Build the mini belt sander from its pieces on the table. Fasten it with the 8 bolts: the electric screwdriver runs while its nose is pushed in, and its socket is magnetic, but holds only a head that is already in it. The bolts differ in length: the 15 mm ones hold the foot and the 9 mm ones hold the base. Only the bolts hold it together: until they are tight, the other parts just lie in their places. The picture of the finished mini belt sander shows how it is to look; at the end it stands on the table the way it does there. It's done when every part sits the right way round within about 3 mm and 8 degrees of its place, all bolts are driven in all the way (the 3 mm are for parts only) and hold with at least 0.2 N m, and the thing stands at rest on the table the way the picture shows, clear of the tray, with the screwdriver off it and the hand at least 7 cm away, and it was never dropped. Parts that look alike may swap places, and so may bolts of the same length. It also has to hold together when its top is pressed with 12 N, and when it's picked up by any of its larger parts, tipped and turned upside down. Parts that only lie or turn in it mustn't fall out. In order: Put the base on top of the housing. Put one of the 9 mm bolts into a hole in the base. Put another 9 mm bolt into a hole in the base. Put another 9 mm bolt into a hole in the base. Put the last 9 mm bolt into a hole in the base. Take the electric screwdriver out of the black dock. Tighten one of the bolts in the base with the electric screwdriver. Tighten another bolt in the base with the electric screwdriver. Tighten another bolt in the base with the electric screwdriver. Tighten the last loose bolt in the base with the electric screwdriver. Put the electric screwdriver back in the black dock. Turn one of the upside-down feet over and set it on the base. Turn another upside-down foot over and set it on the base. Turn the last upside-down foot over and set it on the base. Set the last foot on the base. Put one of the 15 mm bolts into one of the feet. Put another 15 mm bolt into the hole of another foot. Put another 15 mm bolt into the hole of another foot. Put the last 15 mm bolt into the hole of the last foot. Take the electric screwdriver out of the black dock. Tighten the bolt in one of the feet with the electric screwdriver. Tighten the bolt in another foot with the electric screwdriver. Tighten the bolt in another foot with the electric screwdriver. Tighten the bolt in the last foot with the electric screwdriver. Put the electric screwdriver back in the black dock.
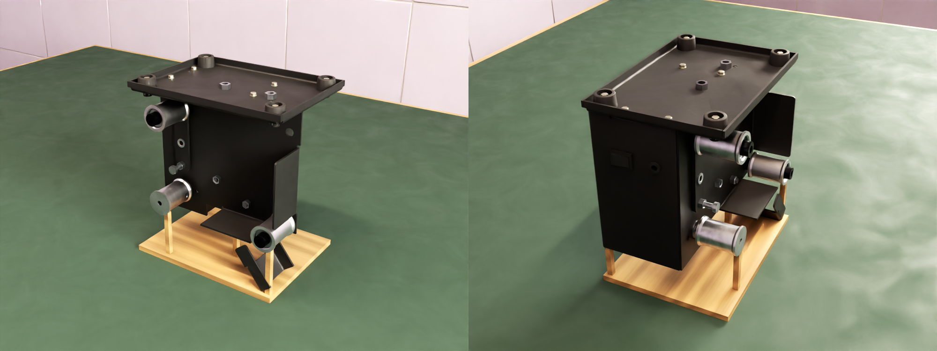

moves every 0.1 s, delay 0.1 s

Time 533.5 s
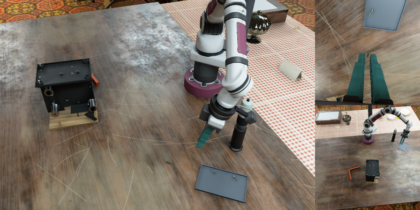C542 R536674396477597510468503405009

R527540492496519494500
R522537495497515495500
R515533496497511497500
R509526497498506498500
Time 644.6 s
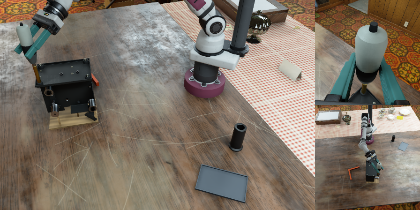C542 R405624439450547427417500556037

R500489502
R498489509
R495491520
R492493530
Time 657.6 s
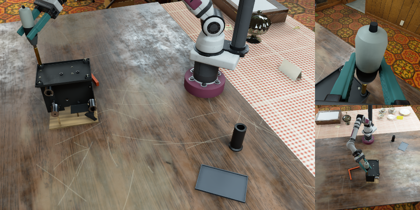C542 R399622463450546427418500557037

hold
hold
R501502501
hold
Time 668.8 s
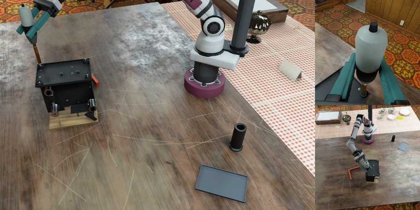C542 R399621463450547427418500557037

hold
R501500500
R501501500
hold
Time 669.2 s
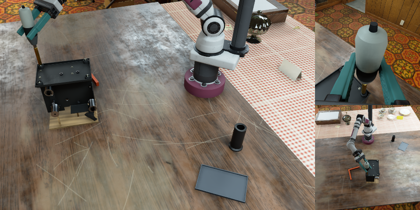C542 R399622463450547427418500557037

R501502500
hold
R500503500
R500502501
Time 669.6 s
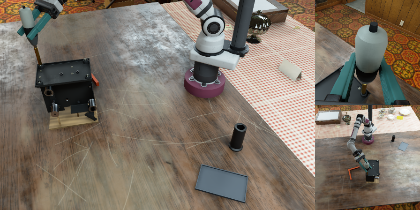C542 R399622463450546427418500557037

R500501502
hold
hold
hold
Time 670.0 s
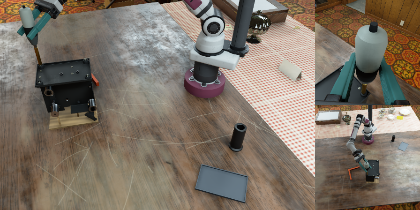C542 R399622463450546427418500557037

R500502500
hold
hold
hold
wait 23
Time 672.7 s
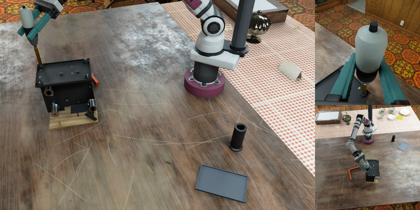C542 R399622463450546427418500557037

hold
hold
hold
hold
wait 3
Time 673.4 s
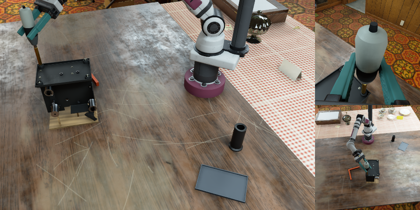C542 R399622463450546427418500557037

hold
hold
hold
hold
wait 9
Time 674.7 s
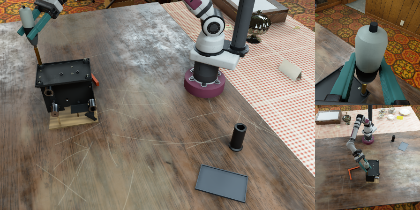C542 R399622463450546427418500557037

hold
hold
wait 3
R500502501
R499503501
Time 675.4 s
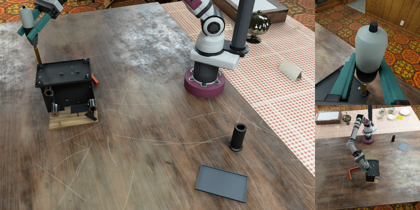C542 R399622463450546427418500557037

hold
R500503501
hold
hold
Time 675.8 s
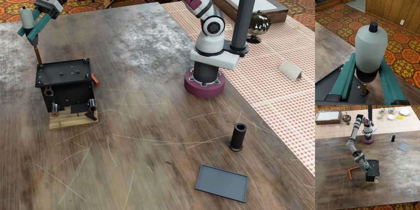C542 R399623463450547427418500557037

R500502500
R500503500
hold
R500504500
R500505500
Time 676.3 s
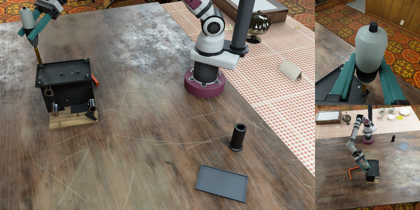C542 R399623463450546427418500557037

R499505500
hold
R500504499
hold
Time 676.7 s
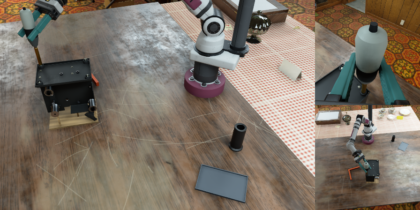C542 R399623463450546427418500557037

R500504500
hold
hold
hold
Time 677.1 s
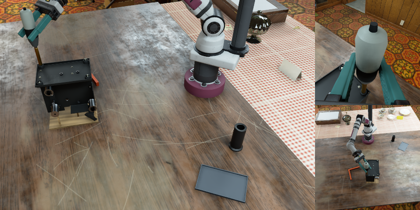C542 R399623463450546427418500557037

hold
hold
R499504499
hold
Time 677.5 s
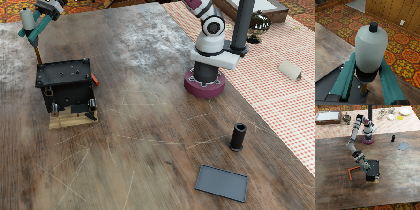C542 R399624463450546427418500557037

R500504499
hold
hold
hold
